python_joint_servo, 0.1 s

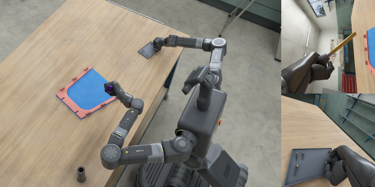R joints 74 84 -83 89 53 -42 78, 514 -583 -2, 21 15 -97, 66 -75 3, 0, tips 19 37 105, 18 59 107, 6 44 74, -10 40 66, -22 39 59. L joints 93 38 -87 128 -4 -79 34, 564 83 248, 87 33 -36, -47 74 -47, 0, tips 36 -63 103, 20 -36 71, 5 -35 71, -9 -30 67, -21 -28 65. Torso joints 185. Base. Camera 77 980 1631, 17 -57 -80, -89 -44 12
right.servo_j([1.283, 1.468, -1.446, 1.549, 0.920, -0.727, 1.363])
right.gripper.move(0.000)
right.move_thumb(0.019, 0.037, 0.105)
right.move_index(0.018, 0.059, 0.107)
right.move_middle(0.006, 0.044, 0.074)
right.move_ring(-0.010, 0.040, 0.066)
right.move_little(-0.022, 0.039, 0.059)
left.servo_j([1.631, 0.657, -1.525, 2.231, -0.067, -1.386, 0.598])
left.gripper.move(0.000)
left.move_thumb(0.036, -0.063, 0.103)
left.move_index(0.020, -0.036, 0.071)
left.move_middle(0.005, -0.035, 0.071)
left.move_ring(-0.009, -0.030, 0.067)
left.move_little(-0.021, -0.028, 0.065)
torso.move(0.185)
base.move(0.000, 0.000, 0.000)

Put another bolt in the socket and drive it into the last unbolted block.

right.servo_j([1.270, 1.464, -1.457, 1.549, 0.899, -0.716, 1.383])
right.gripper.move(0.001)
right.move_thumb(0.018, 0.037, 0.105)
right.move_index(0.019, 0.056, 0.106)
right.move_middle(0.006, 0.044, 0.073)
right.move_little(-0.021, 0.039, 0.059)
left.servo_j([1.635, 0.654, -1.520, 2.230, -0.056, -1.387, 0.596])
left.move_thumb(0.034, -0.065, 0.102)
left.move_index(0.021, -0.043, 0.055)
left.move_middle(0.006, -0.045, 0.055)
left.move_ring(-0.011, -0.044, 0.053)
left.move_little(-0.022, -0.039, 0.048)
